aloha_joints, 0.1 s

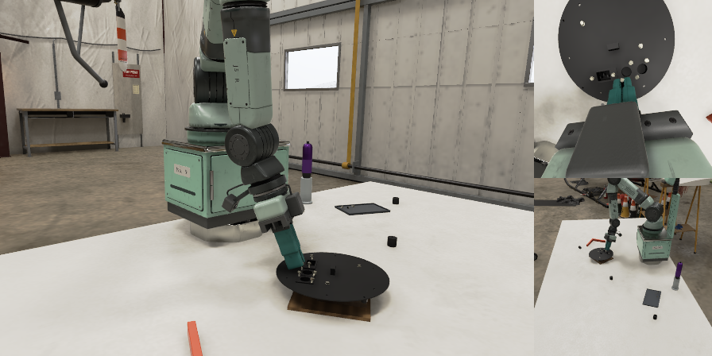R joints 29 49 7 137 -38 -22 -23, 346 -99 817, 30 21 -93, 57 -82 0, 6. Camera 806 -572 1091, -74 65 -19, 66 75 2
[0.512, 0.863, 0.125, 2.394, -0.666, -0.380, -0.395, 0.06]

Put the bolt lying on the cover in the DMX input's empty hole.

[0.503, 0.876, 0.116, 2.392, -0.657, -0.391, -0.401, 0.00]
